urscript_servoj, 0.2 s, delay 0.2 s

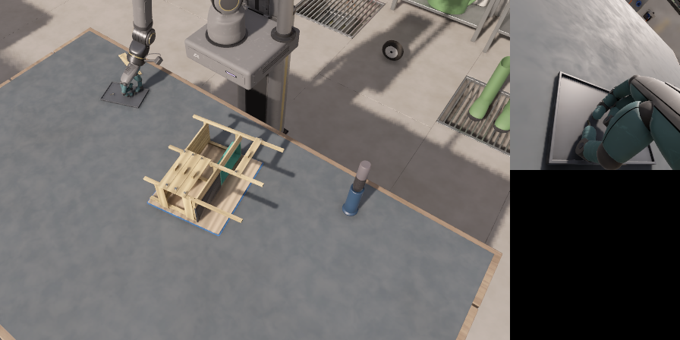R joints 36 44 -9 128 -54 -36 25, 367 -188 5, 1 9 -100, 99 -15 0, 5, tips 15 27 90, 15 52 91, 5 37 62. Torso joints 566. Base. Camera 1042 854 1138, -48 -35 -81, -60 80 1
servoj([0.6211, 0.7674, -0.1608, 2.2393, -0.9383, -0.6329, 0.4413])
rq_move(238)
set_thumb([0.015, 0.027, 0.090])
set_index([0.015, 0.052, 0.091])
set_middle([0.005, 0.037, 0.062])
set_torso([0.566])
set_base([0.000, 0.000, 0.0000])

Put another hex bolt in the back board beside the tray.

servoj([0.6204, 0.7903, -0.1608, 2.2272, -0.9245, -0.6411, 0.4291])
